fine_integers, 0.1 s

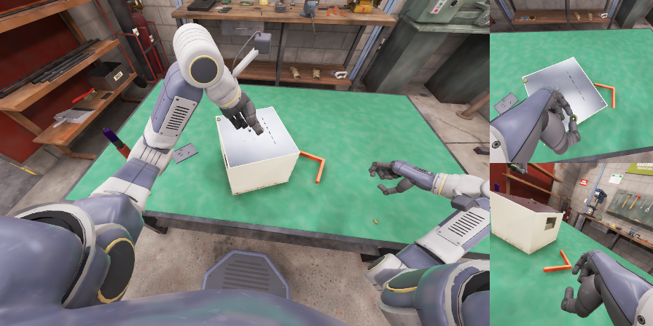R 426 -390 893, 8 43 -90, 83 48 30, 15, tips 17 26 106, 17 68 107, 6 44 74, -10 40 66, -21 39 60. L 435 7 1066, -24 -57 -79, -90 -19 40, 4, tips 18 -32 106, 18 -58 108, 7 -43 69, -10 -41 62, -21 -39 56. Base. Camera 105 8 1381, 57 7 -82, 13 -99 0
42581,-38992,89293,-14020,-25825,-6398,1529,1679,2566,10612,1712,6831,10729,649,4359,7407,-1022,3983,6648,-2145,3857,5985,43519,708,106615,20204,-14600,1953,389,1768,-3175,10629,1840,-5778,10795,674,-4349,6923,-972,-4120,6151,-2119,-3942,5620,0,0,0

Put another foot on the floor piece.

39306,-41359,86770,-14678,-26453,-4229,1521,1671,2584,10611,1683,6827,10719,649,4362,7419,-1024,3976,6645,-2131,3856,5991,42576,2693,105554,20752,-16301,1386,208,1765,-3239,10565,1868,-5601,10714,672,-4362,6854,-980,-4129,6060,-2094,-3939,5635,2,2,0
